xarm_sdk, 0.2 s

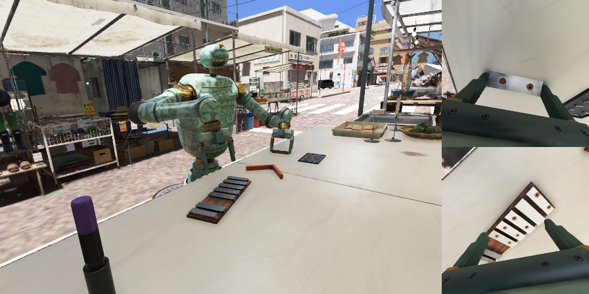R 503 -409 104, 21 -1 -98, 34 94 7, 105. L 484 121 17, 5 -40 -92, 99 12 0, 96. Base. Camera 1049 -1011 374, -64 72 -25, 75 65 -5
right.set_servo_cartesian([503.1, -408.9, 103.8, 176.1, 11.5, 159.3])
right.set_gripper_position(813)
left.set_servo_cartesian([483.8, 121.2, 17.1, 179.8, 23.6, 97.0])
left.set_gripper_position(738)
base.move(0.0, 0.0, 0.0)

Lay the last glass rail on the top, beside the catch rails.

left.set_servo_cartesian([484.2, 121.0, 18.3, 179.7, 23.6, 97.0])
left.set_gripper_position(661)
